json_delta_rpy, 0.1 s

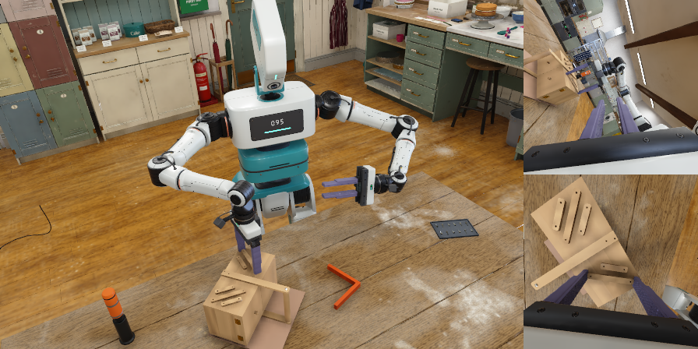R 510 -215 920, 0 -1 -100, -97 -23 0, 106. L 428 80 1061, 0 -99 12, -24 11 96, 28. Base. Camera 1455 -338 1854, -82 16 -55, 25 97 -8

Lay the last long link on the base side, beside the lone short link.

{"right": {"grip": 0.94}}
